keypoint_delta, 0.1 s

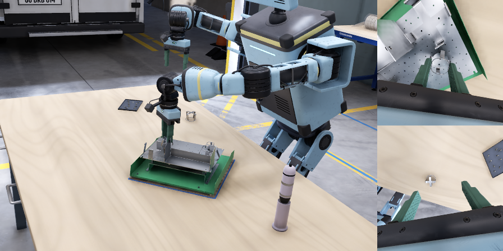R -27 515 1912, 0 100 -1, -88 0 47, 83. L -39 669 1459, 1 100 -1, -45 2 89, 35. Base. Camera 1546, 2 39 92, 100 -6 0

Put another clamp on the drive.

R500500500 L501503499504500492496500508
